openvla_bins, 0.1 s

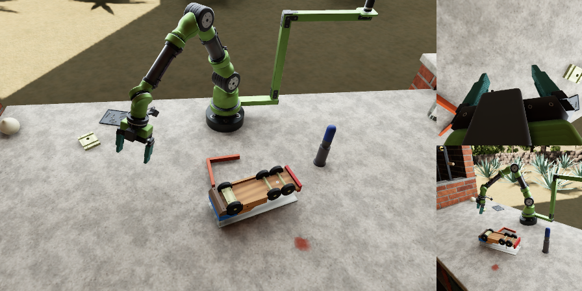R -291 27 1076, -25 80 54, -93 -36 11, 94. Camera 1685, 1 -70 -71

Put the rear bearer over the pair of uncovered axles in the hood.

113 122 136 124 132 134 254
